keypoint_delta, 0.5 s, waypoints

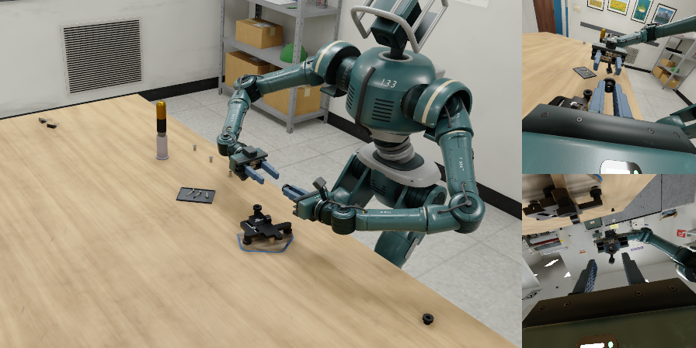R 69 801 1459, 62 10 -78, 79 0 62, 45. L 132 803 1389, -61 8 79, 79 0 62, 16. Base. Camera 948, 3 48 88, 100 -6 0

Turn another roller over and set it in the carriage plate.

R513508488504478501497478495 L486504513495481497506481505 B500500500
